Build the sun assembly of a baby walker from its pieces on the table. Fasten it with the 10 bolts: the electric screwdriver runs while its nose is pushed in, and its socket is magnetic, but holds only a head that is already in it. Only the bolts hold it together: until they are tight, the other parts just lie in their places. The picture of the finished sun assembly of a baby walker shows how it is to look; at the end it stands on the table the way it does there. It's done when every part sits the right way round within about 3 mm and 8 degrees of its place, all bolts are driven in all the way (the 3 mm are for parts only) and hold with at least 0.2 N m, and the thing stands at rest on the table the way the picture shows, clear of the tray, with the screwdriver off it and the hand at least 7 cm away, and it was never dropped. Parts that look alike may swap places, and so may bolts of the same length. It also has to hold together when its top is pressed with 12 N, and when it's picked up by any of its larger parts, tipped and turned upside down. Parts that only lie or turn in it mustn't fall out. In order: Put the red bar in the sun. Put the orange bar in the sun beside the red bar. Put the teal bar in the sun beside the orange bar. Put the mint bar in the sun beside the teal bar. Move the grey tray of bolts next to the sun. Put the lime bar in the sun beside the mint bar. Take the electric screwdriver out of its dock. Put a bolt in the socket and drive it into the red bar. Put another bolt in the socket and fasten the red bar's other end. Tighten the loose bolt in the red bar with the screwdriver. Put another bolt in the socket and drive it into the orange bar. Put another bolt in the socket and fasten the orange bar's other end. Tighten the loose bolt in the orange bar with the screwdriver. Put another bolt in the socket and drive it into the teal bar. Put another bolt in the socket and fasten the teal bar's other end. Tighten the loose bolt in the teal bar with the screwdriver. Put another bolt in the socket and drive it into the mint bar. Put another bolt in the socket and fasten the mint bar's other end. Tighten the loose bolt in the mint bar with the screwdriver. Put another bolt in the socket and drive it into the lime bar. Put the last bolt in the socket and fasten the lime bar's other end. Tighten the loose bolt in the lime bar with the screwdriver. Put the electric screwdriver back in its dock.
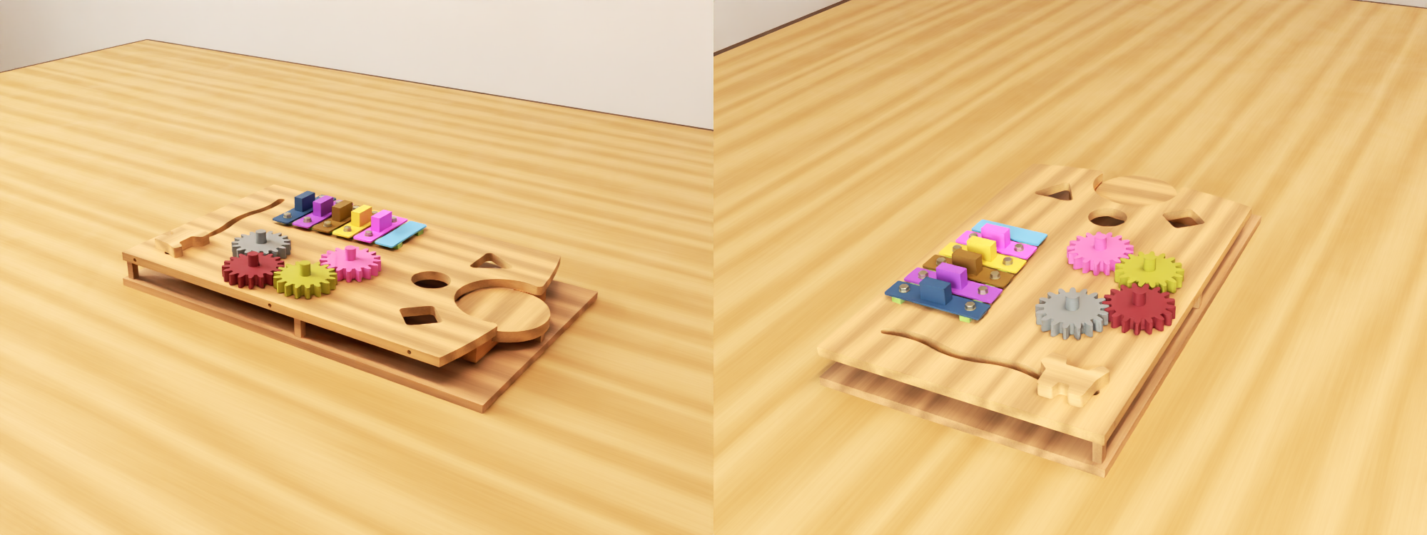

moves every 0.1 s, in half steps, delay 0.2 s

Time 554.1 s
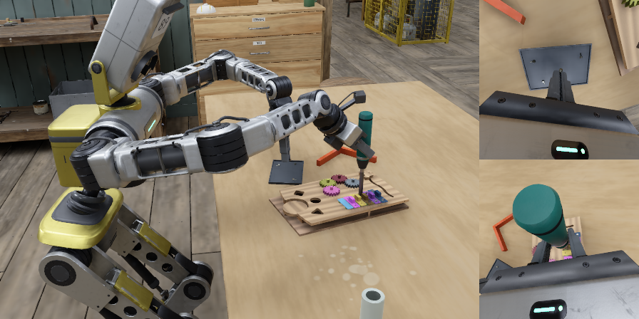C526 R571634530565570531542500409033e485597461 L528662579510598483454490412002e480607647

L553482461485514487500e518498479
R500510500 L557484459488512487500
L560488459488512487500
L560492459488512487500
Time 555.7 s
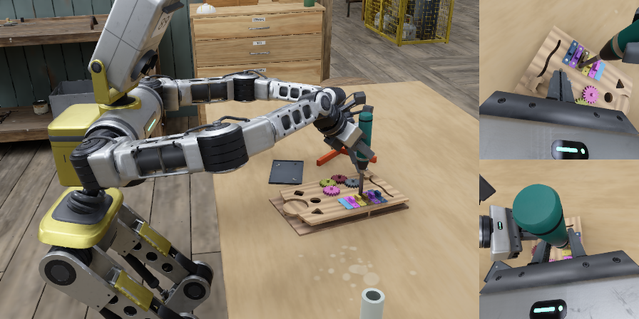C526 R571635530565570530542500409033e486597461 L576657544534575443419492441002e498618616

L522514484489510482500
L516516490490508484500
L507520495494506489500
L501518498497504495500
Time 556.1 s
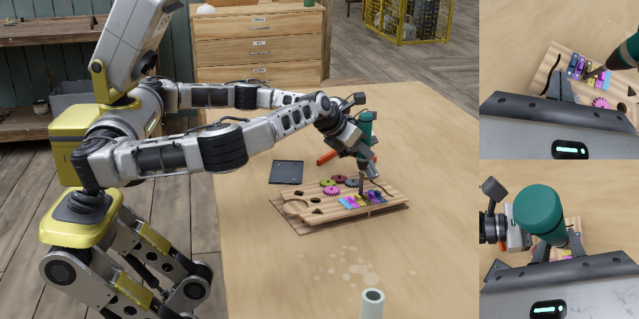C526 R571635531565570531543500410033e486597461 L581660541539566435415499448002e498624613

R501512498 L501512498
L500508500
L500506500
R500508500
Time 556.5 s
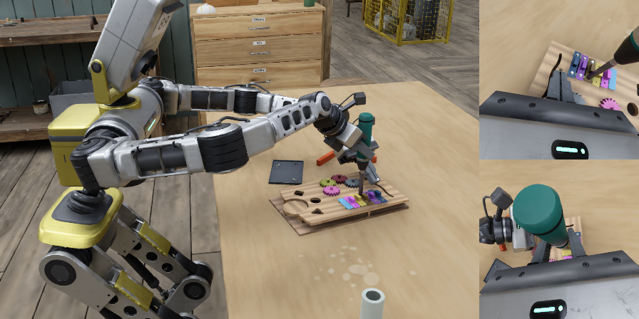C526 R571635530565570531542500409033e486597461 L581663541539564434414501449002e498627614

R500504500 L502504501
R500502500
R500500500 L500504500
R500500500
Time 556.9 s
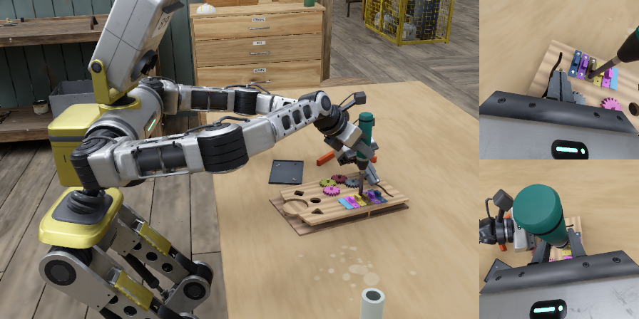C526 R571635530565570530542500409033e486597461 L582663541539564434414501449002e498627614

hold
hold
hold
hold
